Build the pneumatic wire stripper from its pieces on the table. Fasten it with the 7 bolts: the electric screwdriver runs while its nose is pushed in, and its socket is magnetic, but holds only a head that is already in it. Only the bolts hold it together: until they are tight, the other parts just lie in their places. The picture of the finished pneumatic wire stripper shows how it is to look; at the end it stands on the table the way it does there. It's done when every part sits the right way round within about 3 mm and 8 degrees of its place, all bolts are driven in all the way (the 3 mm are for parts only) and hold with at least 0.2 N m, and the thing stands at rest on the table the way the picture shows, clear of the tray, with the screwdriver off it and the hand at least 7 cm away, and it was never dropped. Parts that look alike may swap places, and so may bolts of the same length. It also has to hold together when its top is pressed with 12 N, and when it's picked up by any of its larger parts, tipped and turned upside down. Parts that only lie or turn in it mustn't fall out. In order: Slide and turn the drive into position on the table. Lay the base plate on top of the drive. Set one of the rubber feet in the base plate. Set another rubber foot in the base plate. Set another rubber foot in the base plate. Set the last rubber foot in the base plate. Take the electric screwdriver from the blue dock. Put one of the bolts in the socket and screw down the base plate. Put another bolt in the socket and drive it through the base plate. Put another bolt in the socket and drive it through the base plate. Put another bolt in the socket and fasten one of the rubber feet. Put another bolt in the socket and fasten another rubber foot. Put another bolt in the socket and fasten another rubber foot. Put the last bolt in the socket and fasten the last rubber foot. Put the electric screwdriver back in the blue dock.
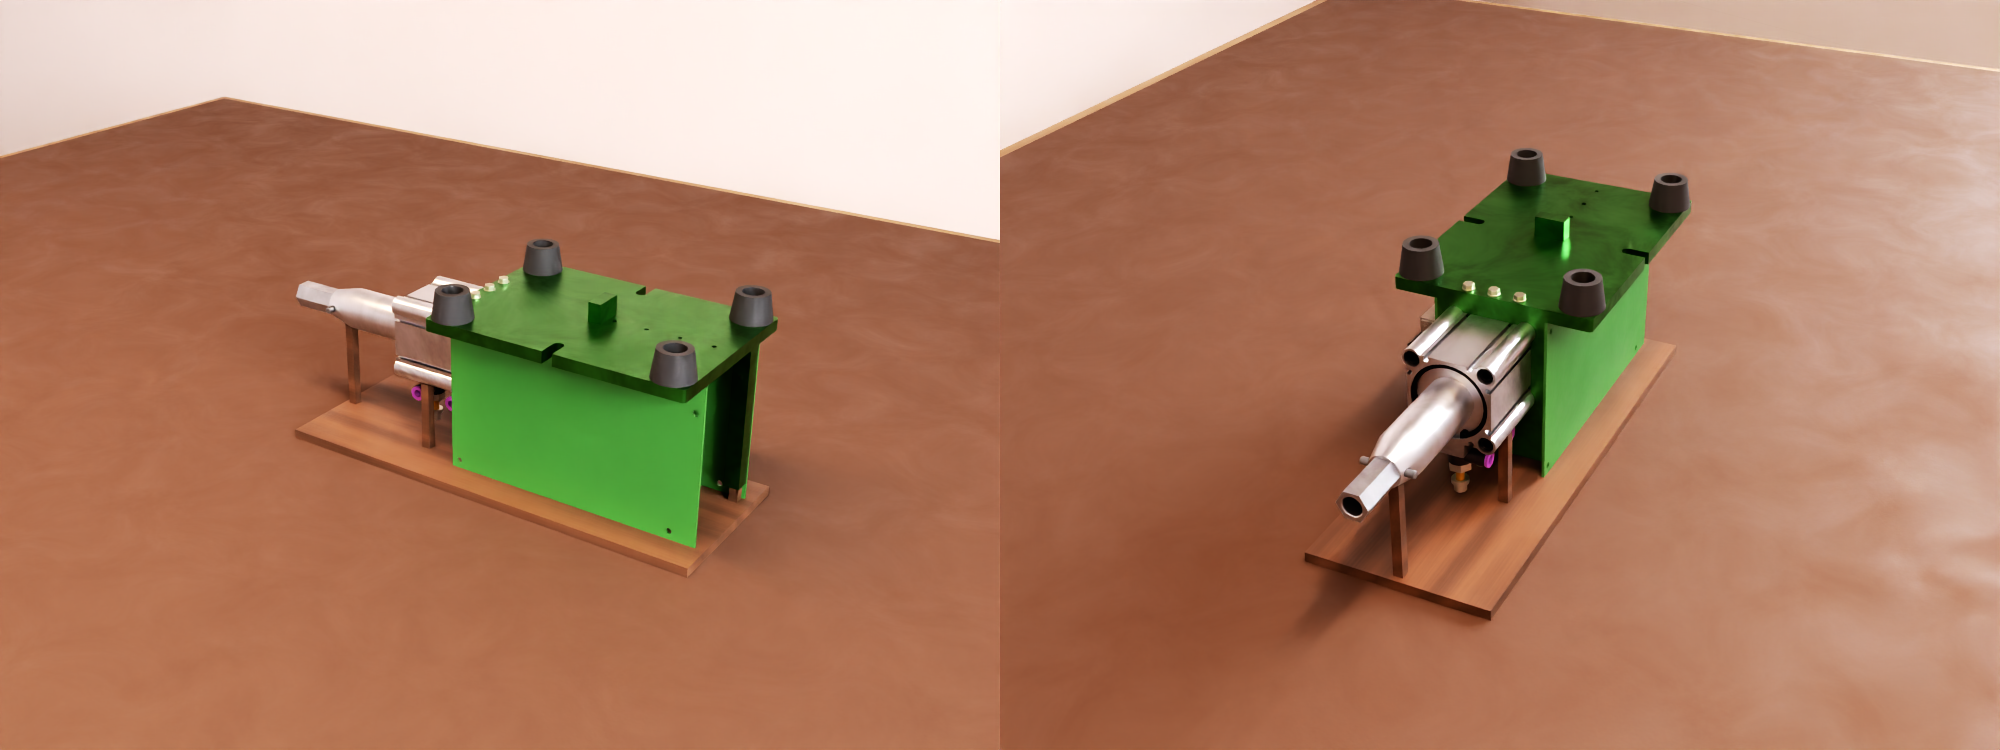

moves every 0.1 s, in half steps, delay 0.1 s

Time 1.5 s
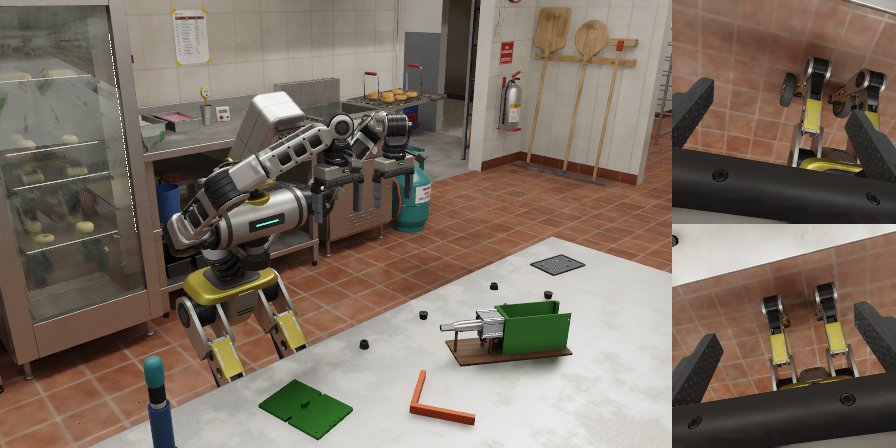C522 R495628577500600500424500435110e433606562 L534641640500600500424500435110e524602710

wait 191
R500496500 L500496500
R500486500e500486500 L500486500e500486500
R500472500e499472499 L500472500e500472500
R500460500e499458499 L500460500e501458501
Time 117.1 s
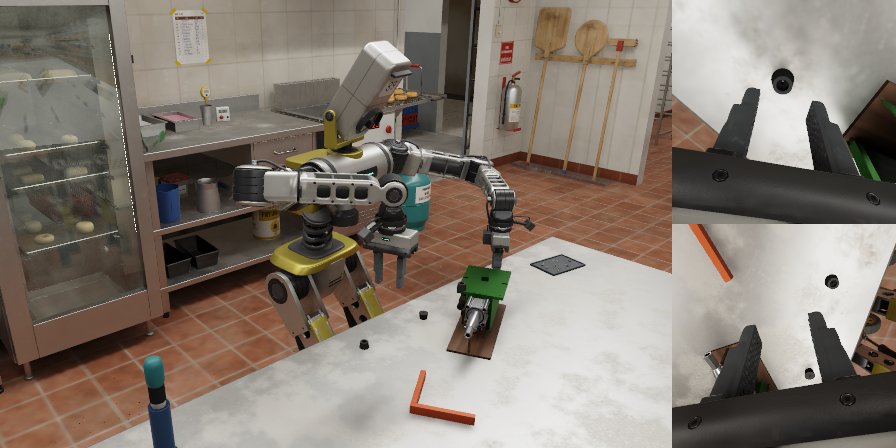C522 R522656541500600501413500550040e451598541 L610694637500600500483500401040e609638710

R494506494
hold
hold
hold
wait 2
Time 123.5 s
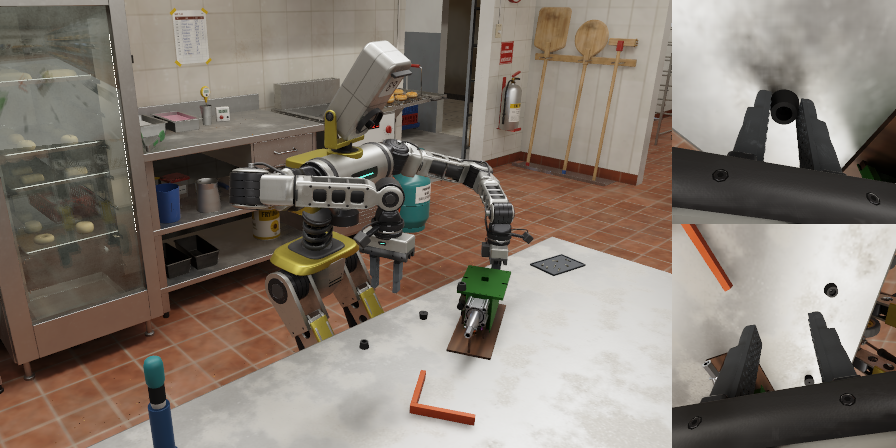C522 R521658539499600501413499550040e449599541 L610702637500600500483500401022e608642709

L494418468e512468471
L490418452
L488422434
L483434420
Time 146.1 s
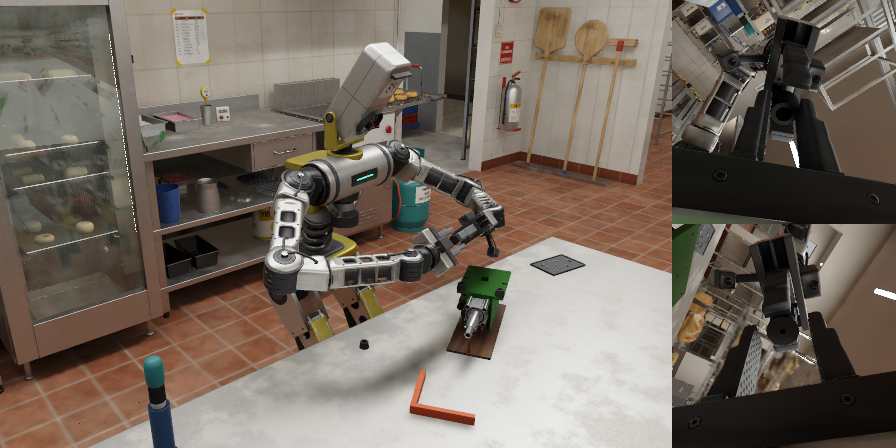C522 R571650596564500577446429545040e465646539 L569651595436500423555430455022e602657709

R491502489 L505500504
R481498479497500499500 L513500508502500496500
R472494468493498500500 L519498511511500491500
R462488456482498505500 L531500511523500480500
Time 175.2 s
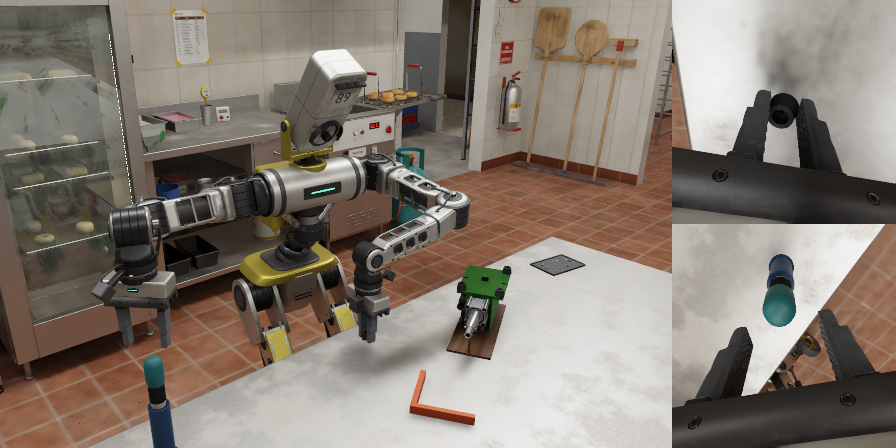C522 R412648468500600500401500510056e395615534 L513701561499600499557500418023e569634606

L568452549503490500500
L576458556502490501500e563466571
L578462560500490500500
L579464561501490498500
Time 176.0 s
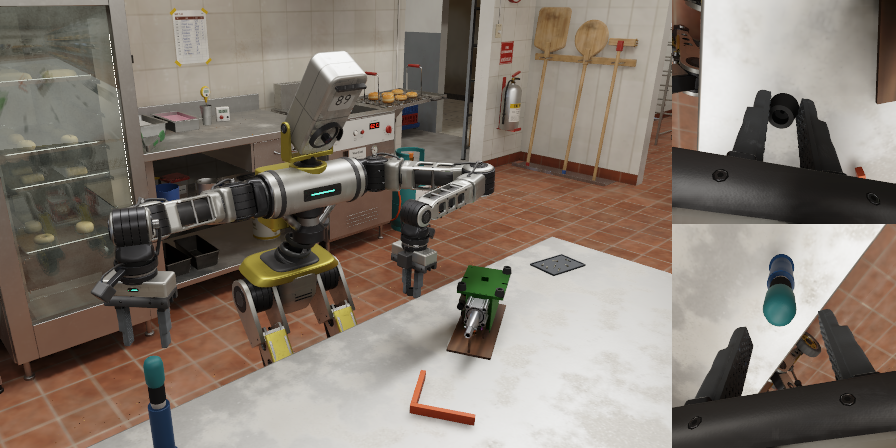C522 R412648468500600500401500510056e395616534 L544683584499600500568500426023e592623638

L582470558501490498500
L582474558501490498500e509488601
L582478561501490498500
L582480561502490501500
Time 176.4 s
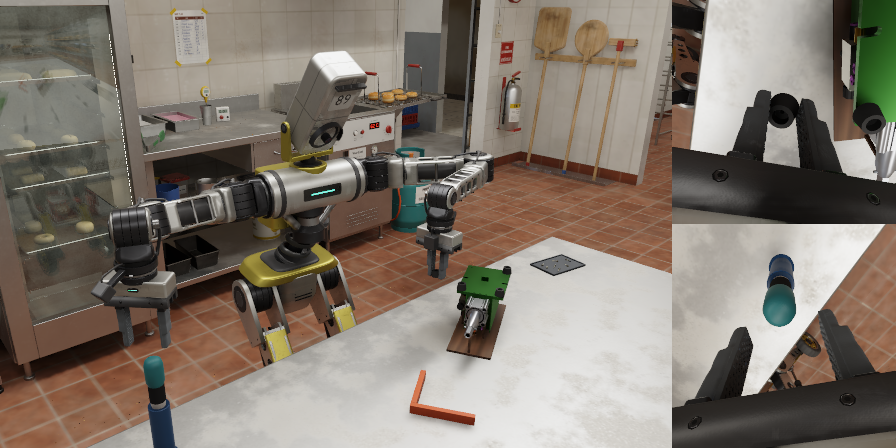C522 R412648468500600501401500510056e395615534 L561677597499600499573500432023e596621661

L579484559502490501500
L571486552501490498500
L558494543501490498500
L548500534500492500500
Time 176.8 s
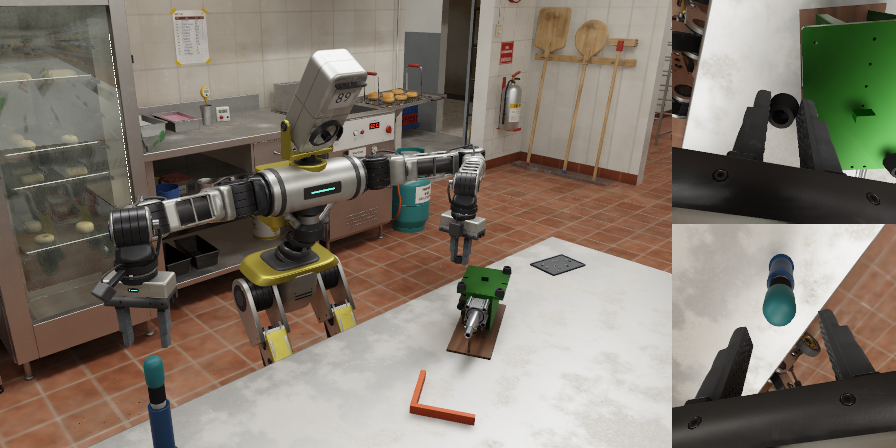C522 R412648468500600500401500510056e395615534 L578673610499600500578501437023e594622680

L534504522500494500500
L521506513
L509504505501498498500
hold
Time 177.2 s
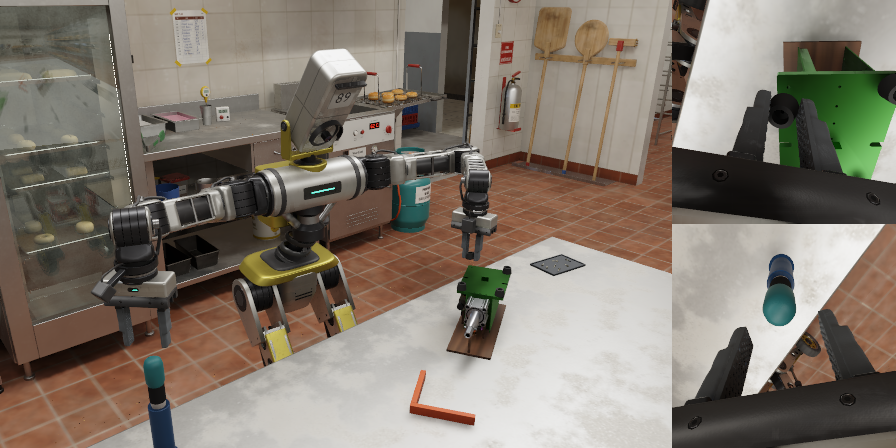C522 R412648468500600500401500510056e395615534 L586673615499600500581501441023e592623687

hold
L500500500
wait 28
L500504500
L501510498
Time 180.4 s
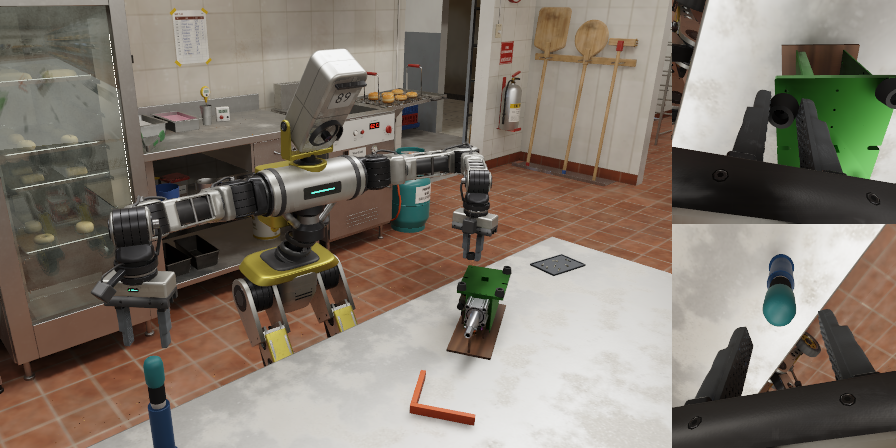C522 R412648468500600500401500510056e395615534 L586674615499600500581500442023e592623687

L503516500
L504522501
L503522503
L502516501
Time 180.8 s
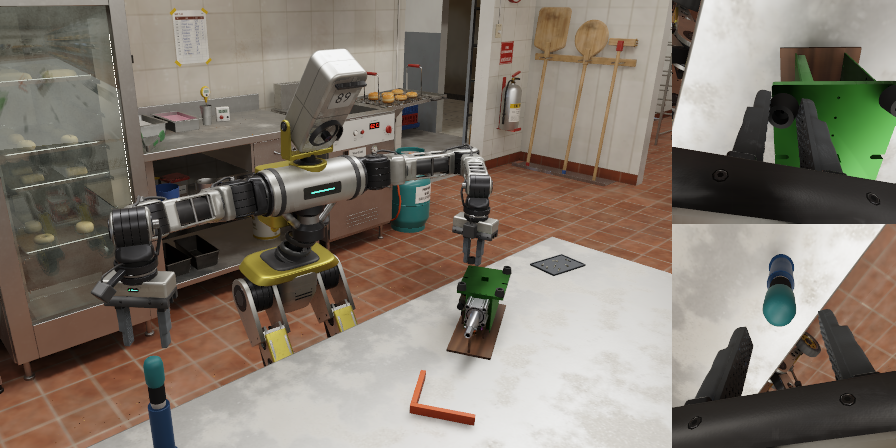C522 R412648468500600500401500510056e395615534 L587677615499600500581501442023e592623687

L500510500
L500506500
L500504500
L500502500500500500515
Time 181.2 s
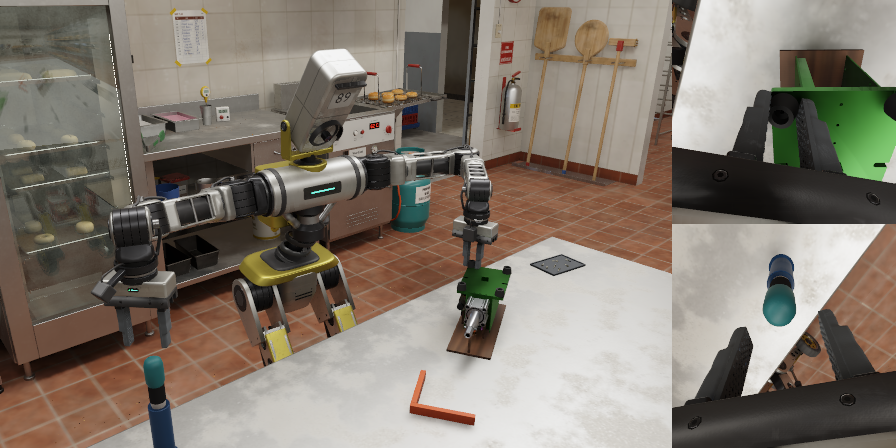C522 R412648468500600500401500510056e395615534 L587680615499600500581500442023e592624687

L500500500500500500513
hold
L500498500
L500496500
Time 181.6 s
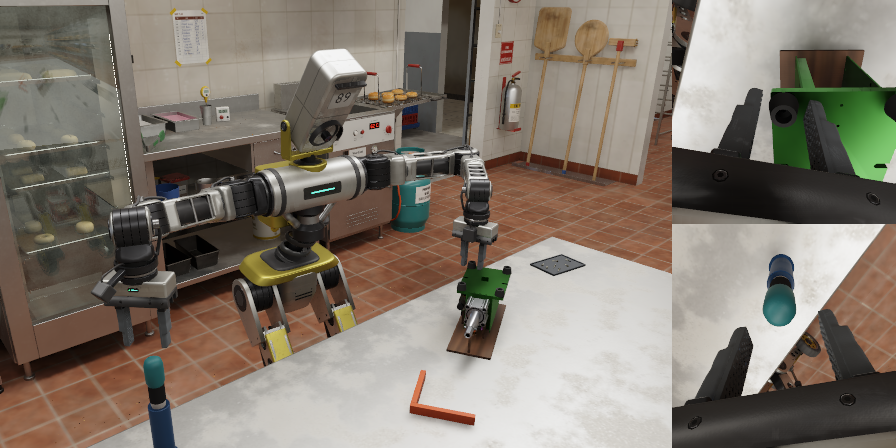C522 R412648468500600500401500510056e395615534 L587680615499600500581500442036e592624687

hold
hold
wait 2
Le500528500
hold
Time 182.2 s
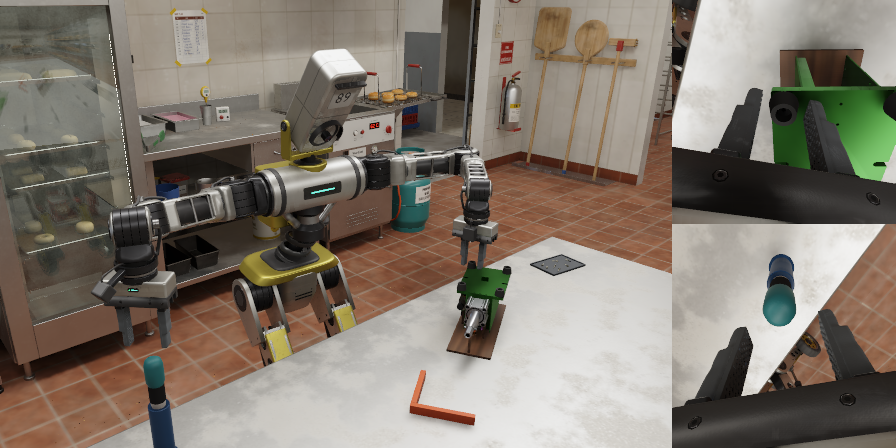C522 R412648468500600500401500510056e395615534 L587679615499600500581500442036e592624687

hold
hold
hold
hold
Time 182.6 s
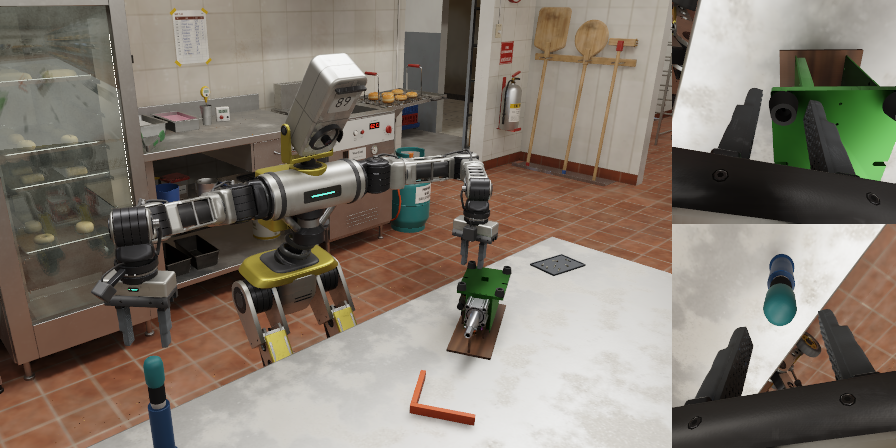C522 R412647468500600500401500510056e396616534 L587679615499600500581500442036e592627687

hold
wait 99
R503508500
R504520498
R504538498
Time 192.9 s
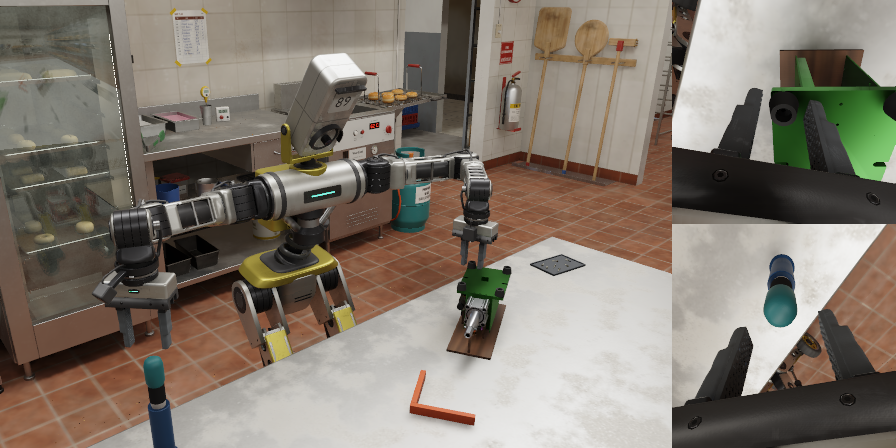C522 R412649468500600500401500510056e395617534 L587679615499600500581500442036e592627687

R506554500
R503566500
R503570500
R503562500
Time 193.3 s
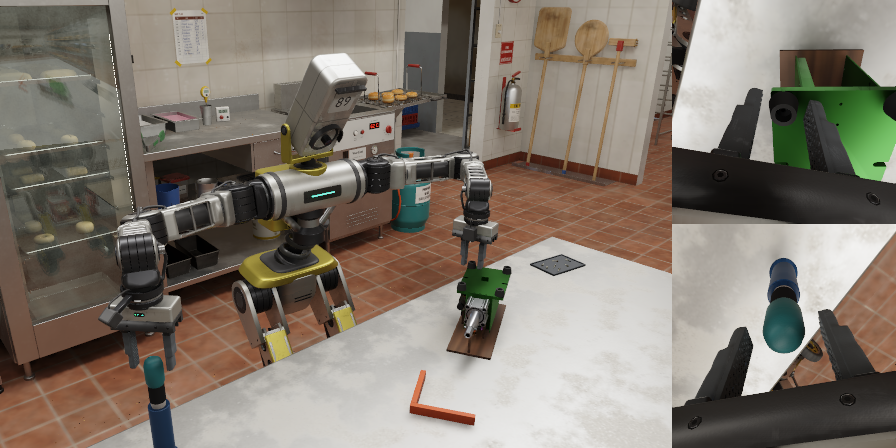C522 R413661468500600501401500510056e393621535 L587679615499600500581500442036e592627687

R500548500
R500530500
R501518498
hold
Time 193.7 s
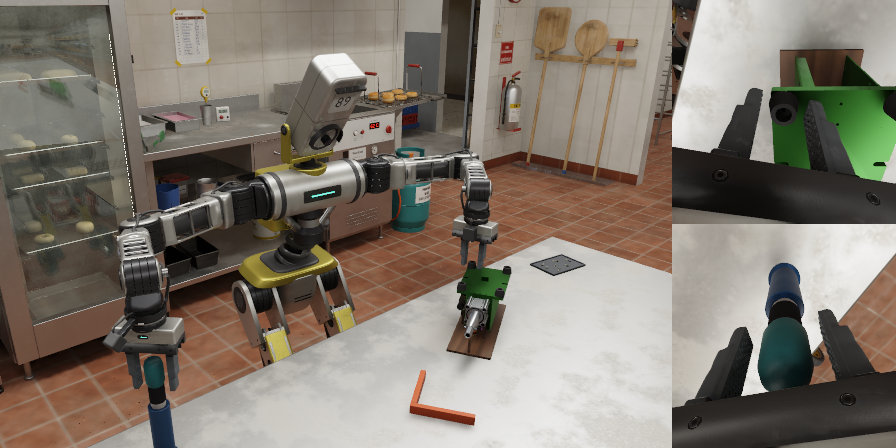C522 R413670468500600500401500510056e391624536 L587679615499600500581500442036e592627687

R500502500
R500500500500500500460
R500500500500500500460
R500500500500500500460
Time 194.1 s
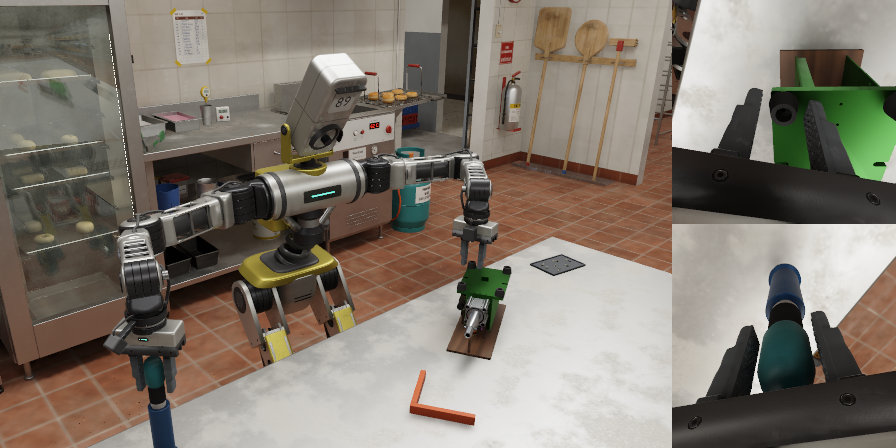C522 R413671468500600500401500510034e391625536 L587679615499600500581500442036e592627687

R502500501500498500490
R502500501500500500490
R502500501500500500490
hold
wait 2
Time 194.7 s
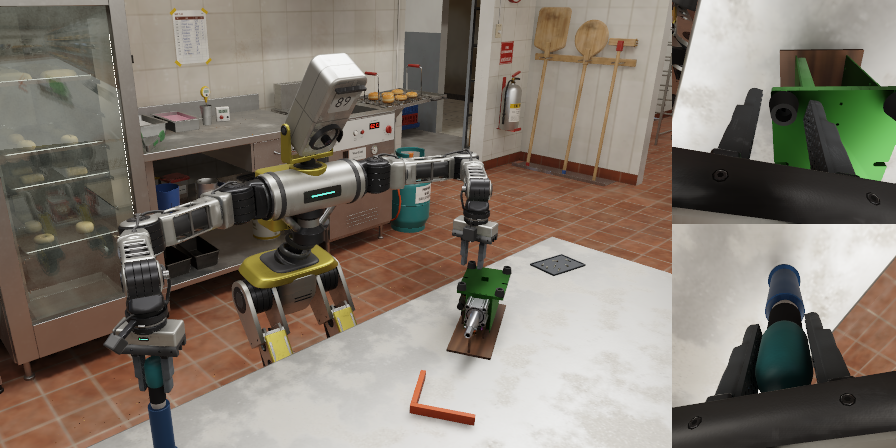C522 R413671468499600500400499510035e391625536 L587679615499600500581500442036e592627687

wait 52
R500498500 L500494500
R500492500 L500478500
R500480500 L500462500
R500460500 L500452500
R501438498 L500454500
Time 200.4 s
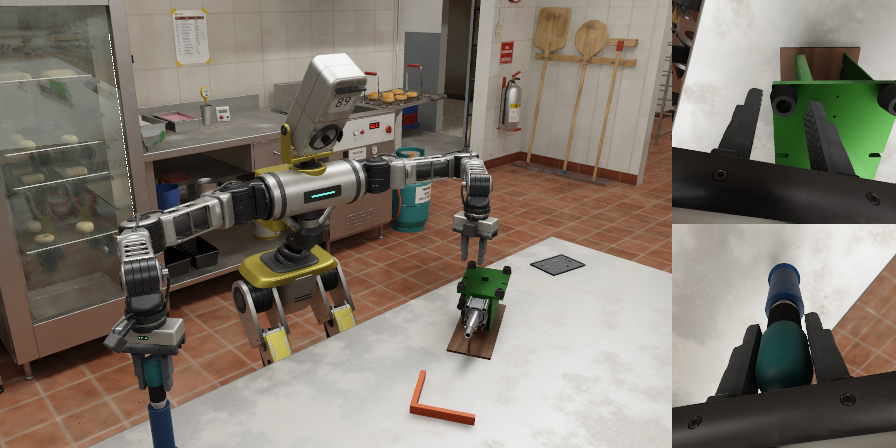C522 R413669468500600500400500510034e391624536 L587675615499600500581500442036e592627687

R501420498 L500474500
R500408500
R499404502500504500500
R499408502500510500500
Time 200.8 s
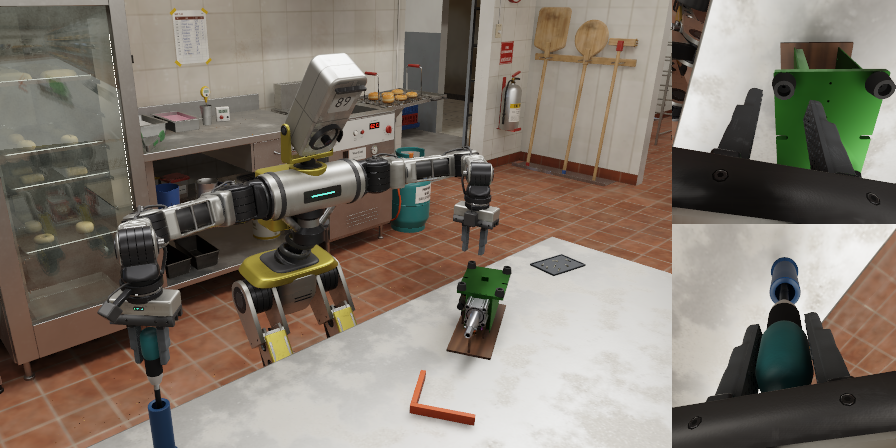C522 R413653468500600500400500510034e395619534 L587669615499600500581500442036e592626686

R500418500500520500500
R500434500500524500500
R500456500500524500500e521466500
R500476500500520500500
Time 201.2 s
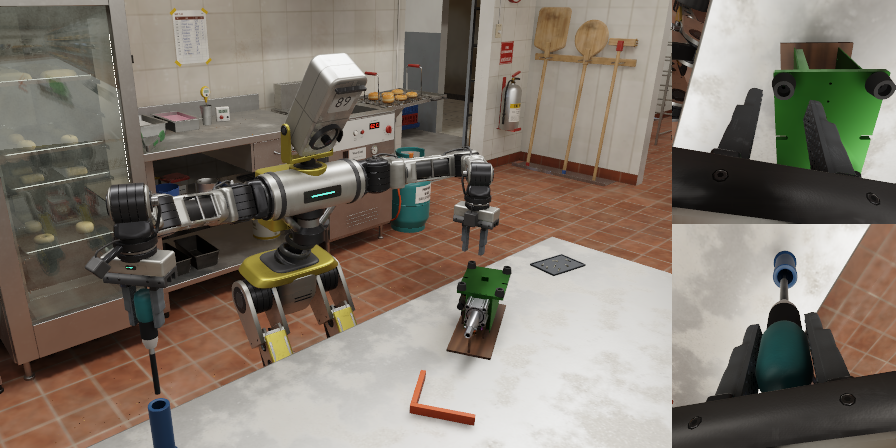C522 R413636468501600501402500522034e402611532 L587669615499600500581500442036e592626686

R500488500
hold
hold
hold
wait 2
